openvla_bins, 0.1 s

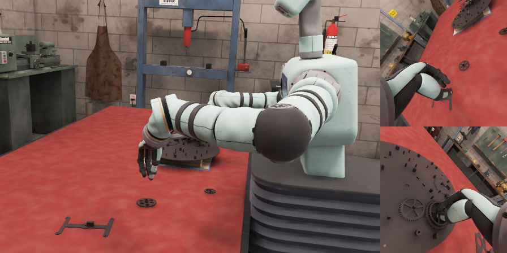R 18 50 1595, -10 98 17, -99 -8 -7, 0, tips 12 35 104, 20 46 105, 5 43 105. L -103 119 917, -6 97 25, 56 24 -79, 10, tips 12 -28 104, 20 -50 105, 5 -50 105. Base. Camera 501, 5 -97 -25

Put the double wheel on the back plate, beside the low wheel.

128 128 128 130 124 129 0 128 128 128 128 128 128 128 128 128 128 128 128 128 128 128 30 128 128 128 128 128 128 128 128 128 128 128 128
